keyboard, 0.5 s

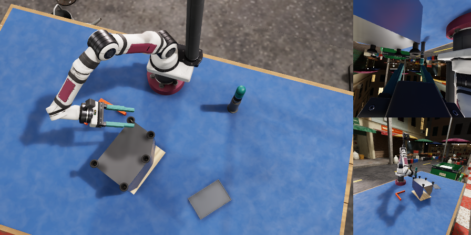R -174 1063 335, 92 40 3, -3 1 100, 46. Camera 1307, -1 95 30, 100 1 0

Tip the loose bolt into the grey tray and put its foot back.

> a7 f1 w4 e6 l3
